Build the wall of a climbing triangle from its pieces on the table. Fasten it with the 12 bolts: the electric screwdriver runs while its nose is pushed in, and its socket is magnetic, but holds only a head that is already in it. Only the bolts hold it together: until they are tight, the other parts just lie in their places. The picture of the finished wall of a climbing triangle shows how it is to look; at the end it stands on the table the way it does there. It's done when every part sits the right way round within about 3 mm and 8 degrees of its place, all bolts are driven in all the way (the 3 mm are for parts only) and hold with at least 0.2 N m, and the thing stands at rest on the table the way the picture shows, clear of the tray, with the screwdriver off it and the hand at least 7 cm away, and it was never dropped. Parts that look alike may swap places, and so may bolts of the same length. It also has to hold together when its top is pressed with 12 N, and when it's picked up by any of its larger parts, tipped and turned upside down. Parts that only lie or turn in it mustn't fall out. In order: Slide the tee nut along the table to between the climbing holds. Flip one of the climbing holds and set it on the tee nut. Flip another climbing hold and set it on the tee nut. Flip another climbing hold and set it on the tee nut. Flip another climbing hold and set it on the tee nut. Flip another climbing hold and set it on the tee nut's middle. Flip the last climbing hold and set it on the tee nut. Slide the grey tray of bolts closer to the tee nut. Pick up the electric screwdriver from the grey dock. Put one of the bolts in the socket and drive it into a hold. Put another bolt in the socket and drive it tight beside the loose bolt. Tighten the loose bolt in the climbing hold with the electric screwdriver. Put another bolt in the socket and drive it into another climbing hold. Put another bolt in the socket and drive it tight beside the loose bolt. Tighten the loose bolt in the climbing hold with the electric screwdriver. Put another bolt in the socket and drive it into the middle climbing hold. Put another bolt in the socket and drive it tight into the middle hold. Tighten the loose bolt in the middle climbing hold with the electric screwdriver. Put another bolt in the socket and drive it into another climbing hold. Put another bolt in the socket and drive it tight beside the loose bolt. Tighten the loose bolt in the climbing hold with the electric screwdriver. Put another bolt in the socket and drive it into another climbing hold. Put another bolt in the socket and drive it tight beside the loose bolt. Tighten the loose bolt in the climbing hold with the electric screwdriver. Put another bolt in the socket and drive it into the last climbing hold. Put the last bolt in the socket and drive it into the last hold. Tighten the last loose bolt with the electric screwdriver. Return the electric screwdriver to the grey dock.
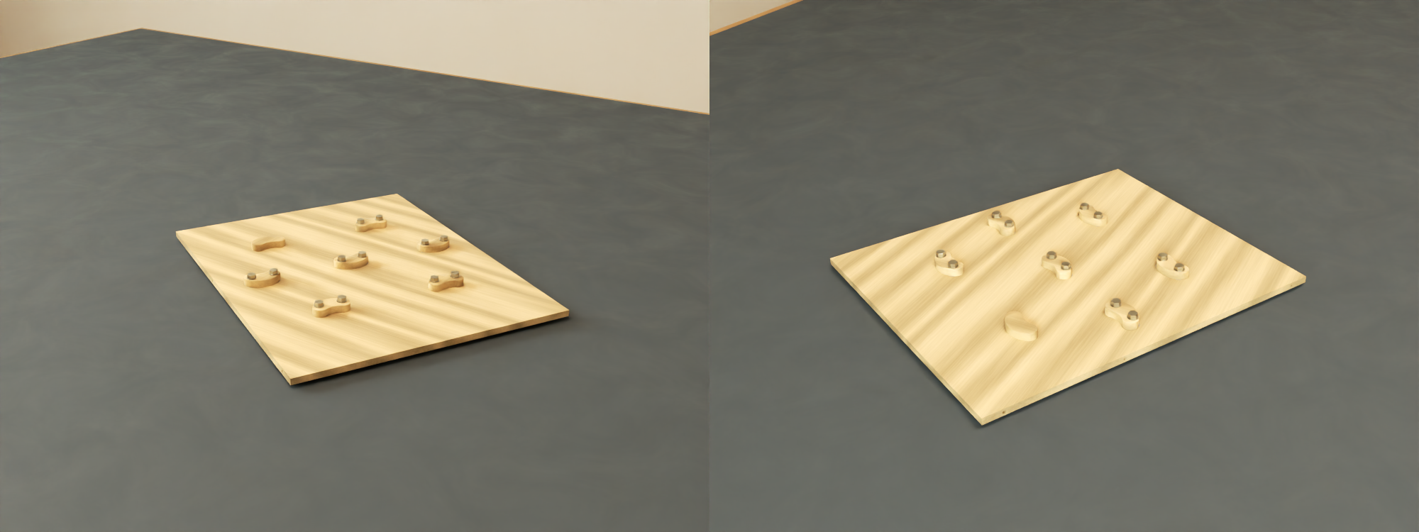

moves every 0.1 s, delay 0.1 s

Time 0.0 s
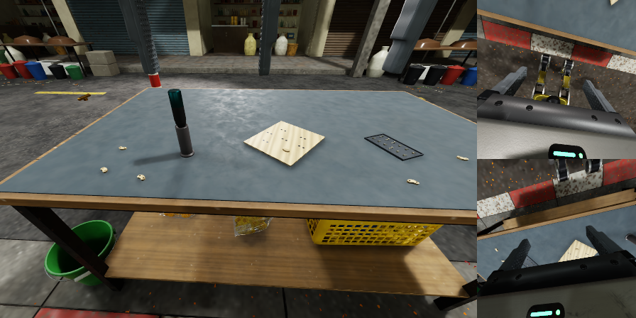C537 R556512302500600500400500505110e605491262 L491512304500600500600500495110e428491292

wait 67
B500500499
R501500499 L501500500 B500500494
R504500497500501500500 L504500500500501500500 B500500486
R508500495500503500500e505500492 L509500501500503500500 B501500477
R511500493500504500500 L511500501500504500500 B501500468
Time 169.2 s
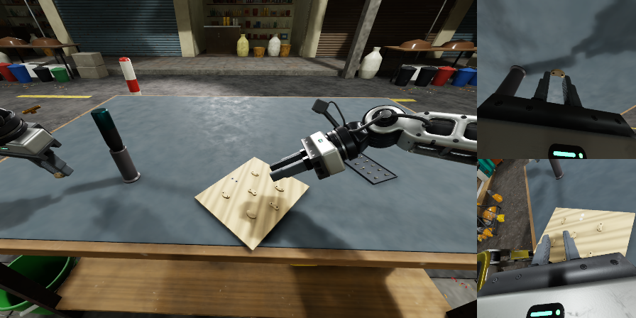C538 R519566326412548503514520597026e615529274 L393574334503596526401499516026e372536252

R501480492516495533500 L540492472500501498500
R492483494515497531500 L541494473499500496500
R480488497510499521500 L544493477499499492500
R471495499 L547493481500499488500
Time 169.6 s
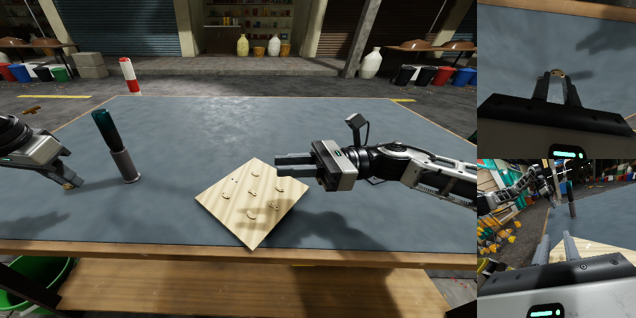C538 R518559323400504503503502600026e619547266 L410571322507596526401502516026e371534246

R473498500501499502500 L550494488501498482500
R482500500 L552493493500498478500
R492500500 L555493499499497473500
L556493504499497469500
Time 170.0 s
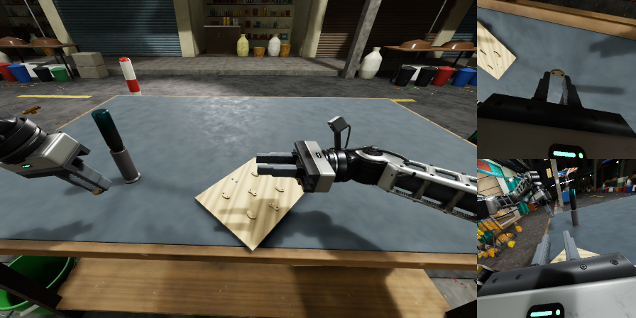C538 R509558323400500503503500600026e615551271 L432569317531591527405528513026e371534246

R499500499 L556492507499497466500
L555490510499497464500
L554489511498498463500
L552489511497499463500
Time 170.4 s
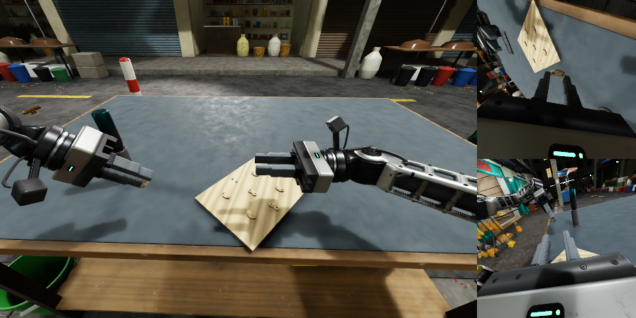C538 R509558323400500503503500600026e615551271 L455565320570567527430570509026e372536249

L551489512496499464500
L551490512496499464500e511527526
L549491511496499468500
L546493510497500473500
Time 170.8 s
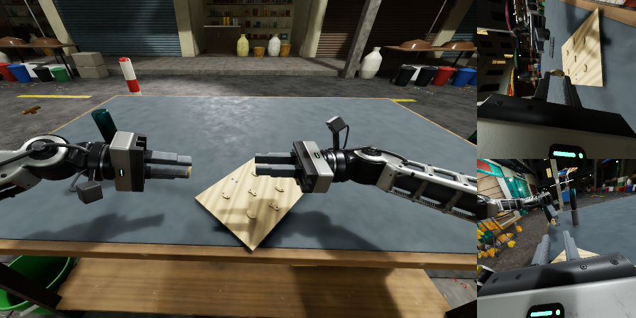C538 R509558323400500503503500600026e615551271 L478561324594524524474597503026e375544257

L542495507498500480500
L538497504499500488500
L535498501499500494500
L533500500
